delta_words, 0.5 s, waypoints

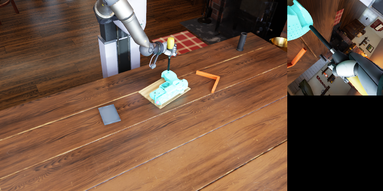R 190 716 1142, 97 21 -7, 3 17 98, 0, tips 31 50 88, 16 28 67, 5 26 65, -7 22 61. Base. Camera 884, 1 67 74, 100 -1 0

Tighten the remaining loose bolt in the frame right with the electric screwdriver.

R down 2 tipaway 0t498511494i500509474m501509476r499514477 B500500500
